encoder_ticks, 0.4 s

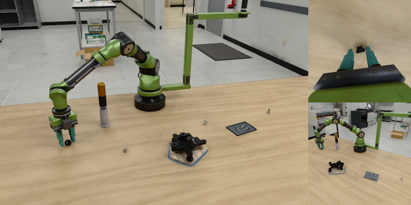R joints 33 51 -36 82 14 67 -119, 289 -414 786, 0 0 -100, -42 91 0, 38. Camera 1237 -277 1404, -87 21 -45, 24 97 0
2421,2634,1644,2976,2210,2810,691,38

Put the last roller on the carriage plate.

2290,2720,1534,2911,2077,2872,823,38
